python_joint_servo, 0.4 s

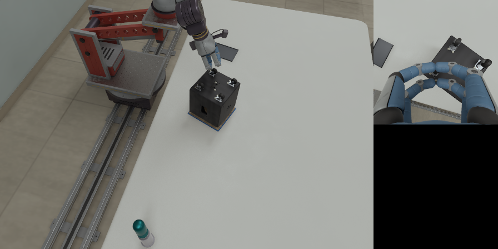R joints 63 30 91 28 58 -5, 664 -499 233, 39 11 -92, 30 -96 1, 0, tips 18 -7 130, 18 6 129, -18 9 131, -18 -9 131. Torso joints 355. Base. Camera 761 -1283 1001, -14 52 -84, 97 26 0
arm.servo_j([1.106, 0.527, 1.581, 0.492, 1.014, -0.092])
arm.gripper.move(0.000)
arm.move_thumb(0.018, -0.007, 0.130)
arm.move_index(0.018, 0.006, 0.129)
arm.move_middle(-0.018, 0.009, 0.131)
arm.move_ring(-0.018, -0.009, 0.131)
torso.move(0.355)
base.move(0.000, 0.000, 0.000)

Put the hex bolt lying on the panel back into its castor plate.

arm.servo_j([1.187, 0.549, 1.632, 0.753, 1.062, -0.361])
arm.move_thumb(0.018, -0.005, 0.129)
arm.move_index(0.018, 0.004, 0.128)
arm.move_middle(-0.018, 0.004, 0.129)
arm.move_ring(-0.018, -0.004, 0.128)
